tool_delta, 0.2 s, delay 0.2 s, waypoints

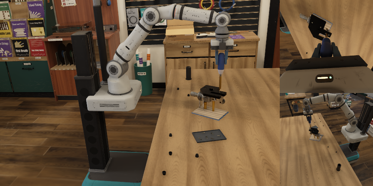R 406 437 1444, 0 100 0, 98 0 -19, 34. Base. Camera 758, -3 38 93, 100 7 0

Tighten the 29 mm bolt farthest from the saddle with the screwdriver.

R486515514499500501466 B500500500
